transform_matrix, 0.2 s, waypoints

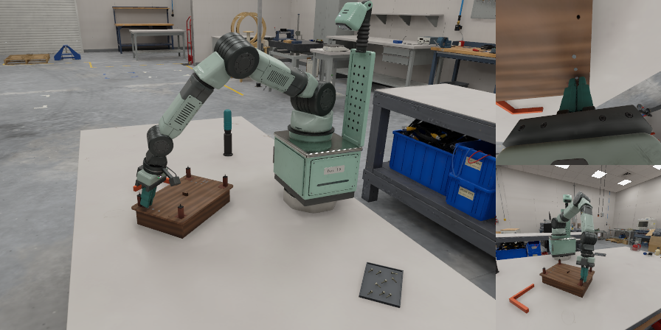R 580 -20 87, 23 -21 -95, 68 73 0, 6. Camera 673 1123 659, -33 -87 -37, -94 35 1
matrix: -0.696 0.681 0.225 0.580 0.648 0.732 -0.210 -0.020 -0.308 0.000 -0.951 0.087; gripper: 0.006

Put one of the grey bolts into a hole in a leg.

matrix: -0.697 0.681 0.225 0.581 0.648 0.732 -0.209 -0.020 -0.308 0.000 -0.952 0.083; gripper: 0.000
